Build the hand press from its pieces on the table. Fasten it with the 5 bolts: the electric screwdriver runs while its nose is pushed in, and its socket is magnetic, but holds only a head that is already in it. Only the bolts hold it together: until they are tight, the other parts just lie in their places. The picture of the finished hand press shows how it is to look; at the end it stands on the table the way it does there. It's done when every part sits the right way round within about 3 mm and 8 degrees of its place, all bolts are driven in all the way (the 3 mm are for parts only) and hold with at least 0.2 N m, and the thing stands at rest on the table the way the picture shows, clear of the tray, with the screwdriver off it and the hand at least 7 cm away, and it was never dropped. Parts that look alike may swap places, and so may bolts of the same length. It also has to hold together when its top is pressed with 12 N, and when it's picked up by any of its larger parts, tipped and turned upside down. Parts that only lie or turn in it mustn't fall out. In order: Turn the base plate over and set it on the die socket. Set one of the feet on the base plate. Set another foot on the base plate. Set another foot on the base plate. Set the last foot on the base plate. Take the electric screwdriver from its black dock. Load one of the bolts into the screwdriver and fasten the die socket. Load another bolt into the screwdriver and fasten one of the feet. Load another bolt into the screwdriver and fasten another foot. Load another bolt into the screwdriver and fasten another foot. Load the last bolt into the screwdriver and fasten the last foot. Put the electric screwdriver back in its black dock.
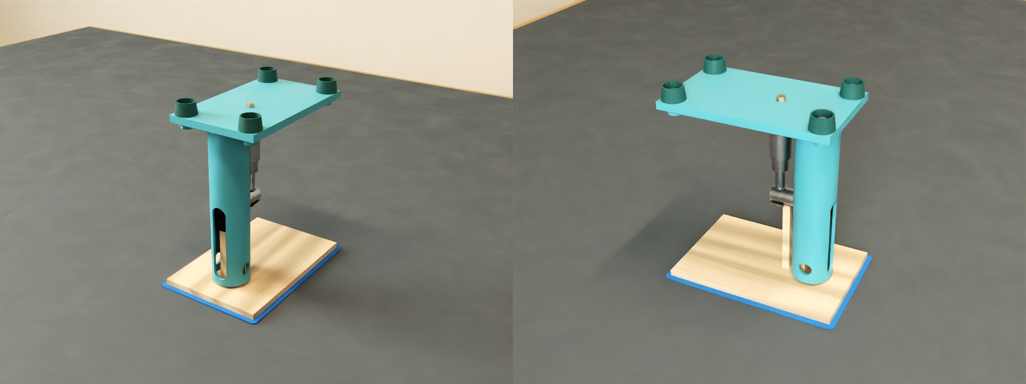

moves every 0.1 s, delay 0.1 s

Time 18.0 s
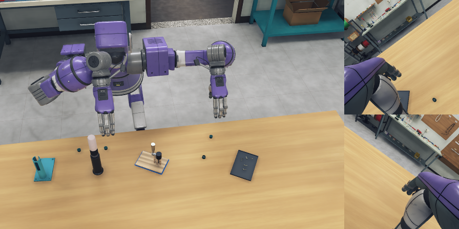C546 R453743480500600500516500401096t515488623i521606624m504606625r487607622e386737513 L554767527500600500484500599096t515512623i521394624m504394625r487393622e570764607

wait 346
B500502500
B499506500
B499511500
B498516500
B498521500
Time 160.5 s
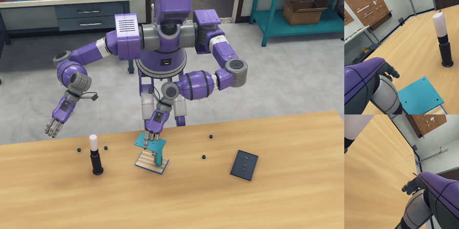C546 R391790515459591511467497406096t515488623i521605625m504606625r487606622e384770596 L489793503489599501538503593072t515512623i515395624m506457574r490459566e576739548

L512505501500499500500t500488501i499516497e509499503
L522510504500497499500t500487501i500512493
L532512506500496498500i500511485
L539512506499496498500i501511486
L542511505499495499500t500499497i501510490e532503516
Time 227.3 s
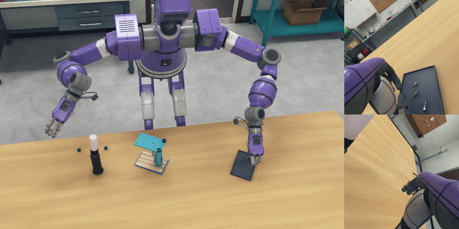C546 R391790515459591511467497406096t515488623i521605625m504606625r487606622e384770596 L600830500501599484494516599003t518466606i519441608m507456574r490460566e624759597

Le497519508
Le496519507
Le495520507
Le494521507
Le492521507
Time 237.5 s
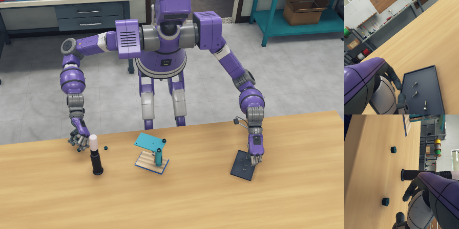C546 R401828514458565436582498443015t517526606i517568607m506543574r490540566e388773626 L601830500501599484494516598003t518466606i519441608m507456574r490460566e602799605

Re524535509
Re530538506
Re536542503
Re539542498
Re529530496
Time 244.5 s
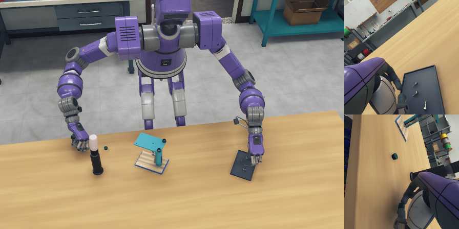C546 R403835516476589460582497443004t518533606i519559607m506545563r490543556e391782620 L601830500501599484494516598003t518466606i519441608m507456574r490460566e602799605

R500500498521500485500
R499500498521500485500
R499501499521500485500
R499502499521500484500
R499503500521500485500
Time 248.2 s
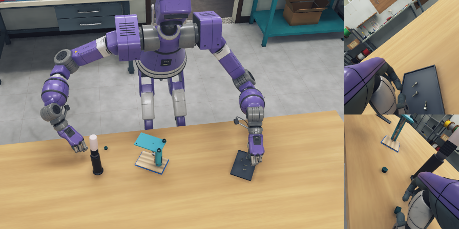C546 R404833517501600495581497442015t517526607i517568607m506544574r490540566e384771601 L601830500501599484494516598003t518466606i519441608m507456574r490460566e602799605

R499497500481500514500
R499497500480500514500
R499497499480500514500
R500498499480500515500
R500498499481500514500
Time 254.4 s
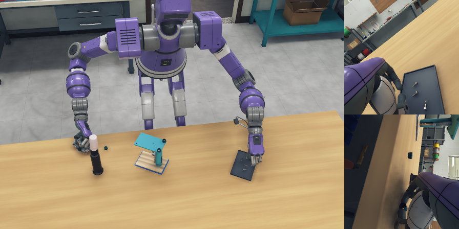C546 R403836517457557430584498446005t517533606i518560607m507545563r490543555e393781630 L601830500501599484494516598003t518466606i519441608m507456574r490460566e602799605

R500492499501499500500
R503483498504499498500
R508474499508499496500e490486496
R517471498512499493500
R528472497516498491500
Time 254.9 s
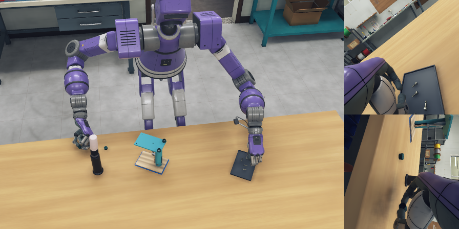C546 R405830516459563433585499447005t518533606i518560607m507545563r490543555e390777629 L601830500501599484494516598003t518466606i519441608m507456574r490460566e602799605

R534475497518497491500
R538478497520497490500
R539480497520497490500
R539480497520497490500t500504498i501494498
R537481497519498489500
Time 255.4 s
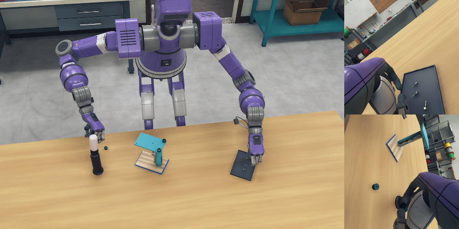C546 R423818516475587457587501451005t518533606i518560607m507545563r490543555e383767613 L601830500501599484494516598003t518466606i519441608m507456574r490460566e602799605

R538481496519498489500
R538480496519497489500t499504498
R538480497519497490500
R538481497519497490500
R539481496520497489500
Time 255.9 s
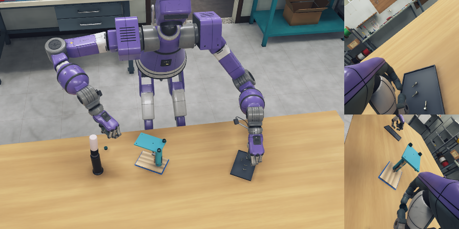C546 R444808516493599490590502456004t517533607i518559608m507545563r490543555e381744586 L601830500501599484494516598003t518466606i519441608m507456574r490460566e602799605

R538482495519498489500
R538483495519498489500
R538484496519498489500
R537485497519498489500
R533490497517498489500
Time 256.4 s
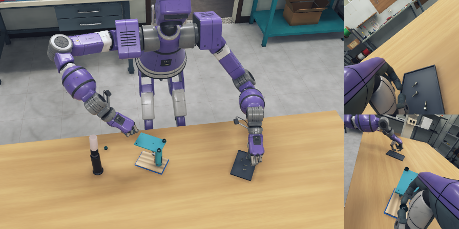C546 R466798515511596527592500460004t517533607i519559608m507545563r490543555e394725563 L601830500501599484494516598003t518466606i519441608m507456574r490460566e602799605

R525500498515498491500e516515477
R516507500511499494500
R507511500506500496500e504516492
R502508500502500498500
hold
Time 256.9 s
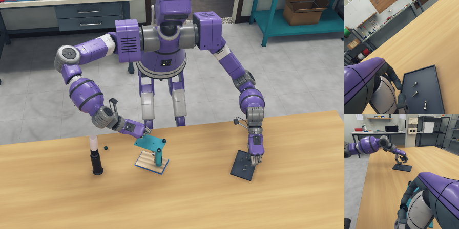C546 R478797515523584549593497463004t517533607i519559608m507545563r490543555e402731551 L601830500501599484494516598003t518466606i519441608m507456574r490460566e602799605

hold
hold
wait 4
Rt501504498
hold
hold
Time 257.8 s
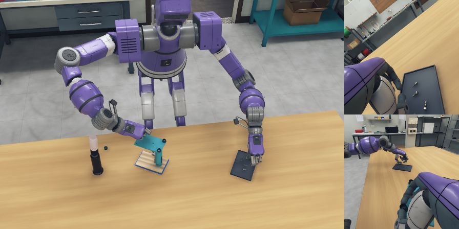C546 R478798515523584550593497463004t517533607i519559608m507545563r490543555e402732551 L601830500501599484494516598003t518466606i519441608m507456574r490460566e602799605

hold
hold
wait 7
R501501500
R501503501
R501504502
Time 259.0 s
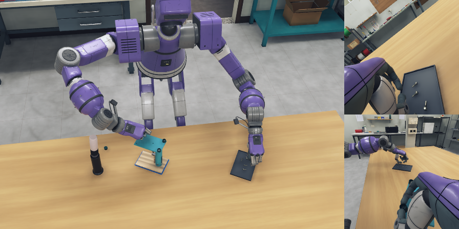C546 R478799515523584550593497463004t517533607i519559608m507545563r490543555e402732551 L601830500501599484494516598003t518466606i519441608m507456574r490460566e602799605

R500506502
R500506501
R500505500
R500503500
R500502500
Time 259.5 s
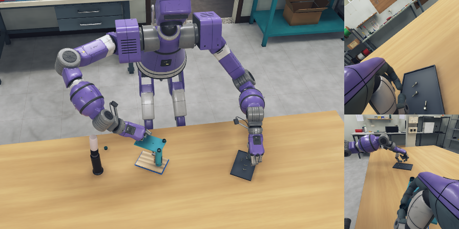C546 R478801516523584550593497463004t517533607i519559608m507545563r490543555e402733551 L601830500501599484494516598003t518466606i519441608m507456574r490460566e602799605

hold
R500501500t500503498i501496498
Rt500501499i500498499
Rt500499500i500501500
Rt500498500
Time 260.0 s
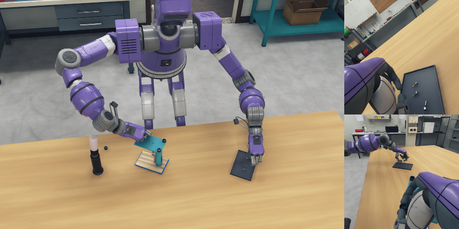C546 R478802516523584550593497463004t517533607i518559608m507545563r490543555e402733551 L601830500501599484494516598003t518466606i519441608m507456574r490460566e602799605

Rt500497500i500502500
Rt500497501i500502500
Rt500495501i499506500m500500501r500500501
Rt500496500i499507500m500499505r500499505
Rm500498507r500498507
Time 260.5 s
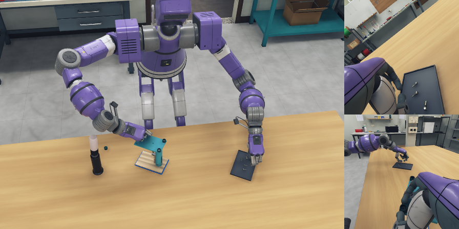C546 R478802516523584550593497463012t517527608i518564608m507545564r490543556e402733551 L601830500501599484494516598003t518466606i519441608m507456574r490460566e602799605

Rt500499499m500499507r500498507
Rm500500506r500499505
hold
Rr500500502
Rm500500501
hold
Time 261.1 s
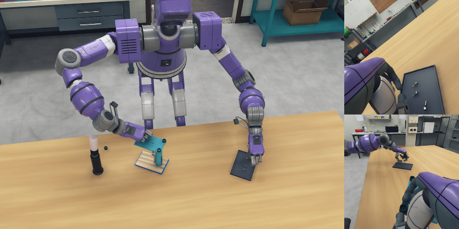C546 R478802516523584550593497463015t517526606i517568608m507543574r490540566e402733551 L601830500501599484494516598003t518466606i519441608m507456574r490460566e602799605

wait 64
R500495500
R499489500499500500500
R497485501494500502500
R493483502489500504500
R485490502484500507500
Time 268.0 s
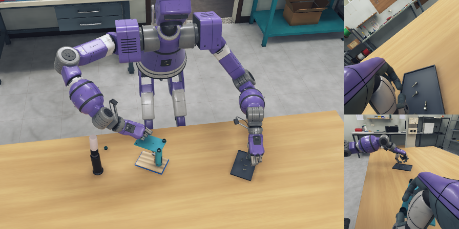C546 R478798516522586546593496463015t517526606i517568608m507543574r490540566e400731553 L601830500501599484494516598003t518466606i519441608m507456574r490460566e602799605

R477502502480500508500
R472511503477500509500
R469517504475500510500
R469520505475499510500
R469521505476499509500
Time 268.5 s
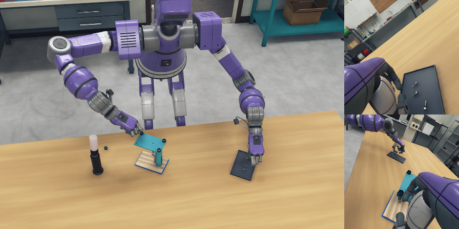C546 R465801516508599510593496464015t517526606i517568608m507543574r490540566e389730568 L601830500501599484494516598003t518466606i519441608m507456574r490460566e602799605

R468521504476500510500
R468521504475500510500e484543548
R469521504475500510500
R468523504475500510500e496545555
R469523503476500510500
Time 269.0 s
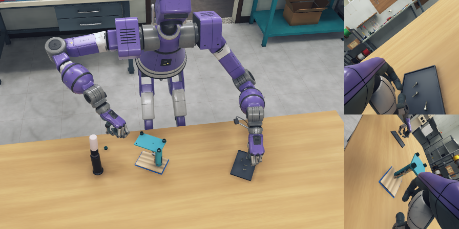C546 R447812517491593465594496466015t517526606i517568608m507543574r490540566e380750593 L601830500501599484494516598003t518466606i519441608m507456574r490460566e602799605

R469524503476500510500
R476525502479500509500
R483528502482500508500
R490524501487500506500
R497517501493500503500
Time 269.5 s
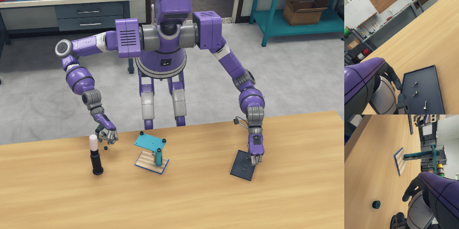C546 R433824517478569431594497467015t517526606i517568608m507543574r490540566e384769617 L601830500501599484494516598003t518466606i519441608m507456574r490460566e602799605

R500510501
hold
hold
hold
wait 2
Re502504502
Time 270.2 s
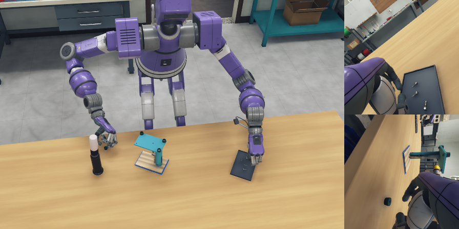C546 R432829517476564427594498467015t517526606i517568608m507543574r490540566e387774620 L601830500501599484494516598003t518466606i519441608m507456574r490460566e602799605

Re507512507
Re512519511
Re516522512
R500500500e520526513
Re523528513
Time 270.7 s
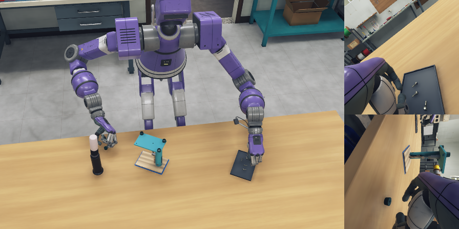C546 R432829517476565427594498467015t517526606i517568608m507543574r490540566e391781624 L601830500501599484494516598003t518466606i519441608m507456574r490460566e602799605

Re528531512
Re533532510
Re538534508
Re530525504
hold
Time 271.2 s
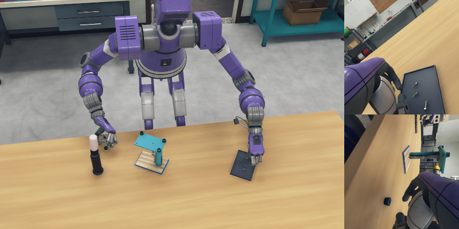C546 R432829517476564427595498467015t517526606i517568608m507543574r490540566e407797630 L601830500501599484494516598003t518466606i519441608m507456574r490460566e602799605

hold
hold
hold
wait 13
R501502501
R502505502
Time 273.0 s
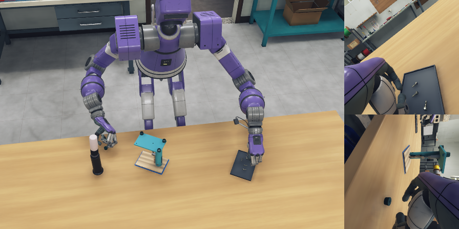C546 R432829517476564427594498467015t517526606i517568608m507543574r490540566e411800631 L601830500501599484494516598003t518466606i519441608m507456574r490460566e602799605

R502509504
R502512505
R502513504
R501511502500501500500
R500508501
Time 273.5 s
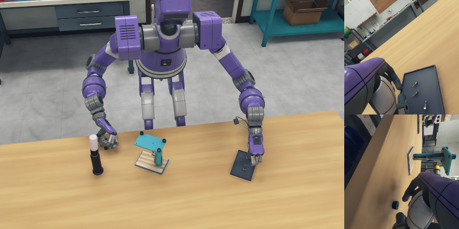C546 R433834519476564427594498467015t517526606i517568608m507543574r490540566e412800632 L601830500501599484494516598003t518466606i519441608m507456574r490460566e602799605

R500505500
R500503500
hold
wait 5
R500501500t500501500i500499500
Rt500505500i500495500
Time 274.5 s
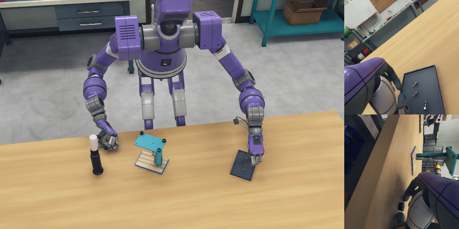C546 R433836519476564427594498466015t517526606i517568608m507543574r490540566e413801633 L601830500501599484494516598003t518466606i519441608m507456574r490460566e602799605

hold
Rt501504500
hold
Rt501499499i501498499
Rt501501499i501495498m500500497r500500497
Rt501502499
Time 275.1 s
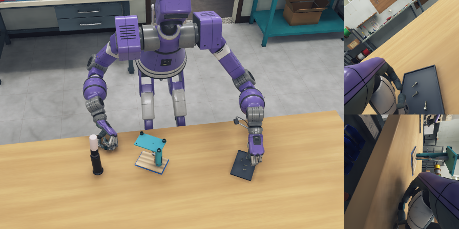C546 R433836519476564427594498466008t517530606i518563608m507543574r490540566e413801633 L601830500501599484494516598003t518466606i519441608m507456574r490460566e602799605

Rt500503499i500496499m500500497r500500497
Rt500504499i500497499m500500497r500500497
R500501500t501503499i501496499m500500497
Rm500500497r500500497
Rt501503500i501495499m500500497r500501497
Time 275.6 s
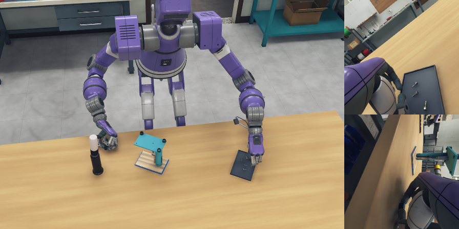C546 R433836519476564427594498466004t517533605i518560607m507544569r490540561e413801633 L601830500501599484494516598003t518466606i519441608m507456574r490460566e602799605

Rm500500497
Rm500500497r500501498
R500501500r500501498
Rm500501498
Rr500501499
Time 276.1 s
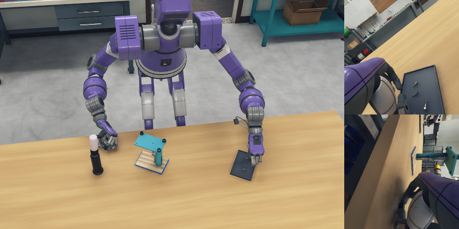C546 R433836519476564427594498466004t517533606i519559608m507544564r490542557e413801633 L601830500501599484494516598003t518466606i519441608m507456574r490460566e602799605

Rm500501499
hold
hold
hold
Re443453483
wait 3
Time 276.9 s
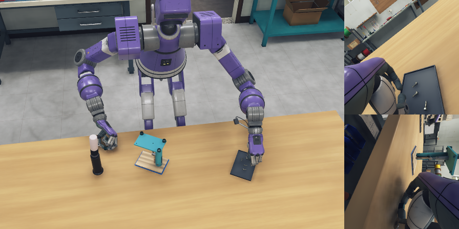C546 R433836519475564427594498466004t517533606i519559608m507545563r490543556e399790629 L600830500501599484494516598003t518466606i519441608m507456574r490460566e602799605

hold
R500501500
hold
R500499500
R500497500503499499500
R500496500507499497500i501495497
